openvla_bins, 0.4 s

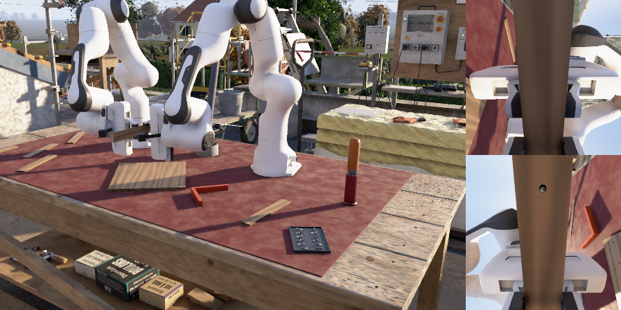R -353 -87 1688, 84 16 -52, -1 96 28, 33. L -316 -91 1705, -83 -16 53, 1 -96 -27, 33. Camera 1341, 1 -96 -28

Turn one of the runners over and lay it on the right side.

128 128 128 128 128 128 151 128 128 128 128 128 128 75
